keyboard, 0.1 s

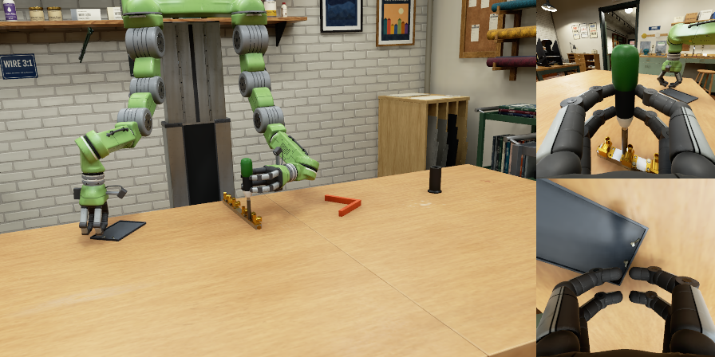R -518 462 1260, -10 100 -1, 12 0 -99, 8, tips 18 -12 130, 18 12 131, -18 12 130, -18 -12 131. L -74 352 1339, -73 -2 -69, -69 2 73, 21, tips 19 18 145, 18 -20 145, -18 -20 145, -18 18 145. Base. Camera 1242, -1 25 97, 100 5 0

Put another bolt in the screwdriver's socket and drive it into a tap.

L> r3 x15
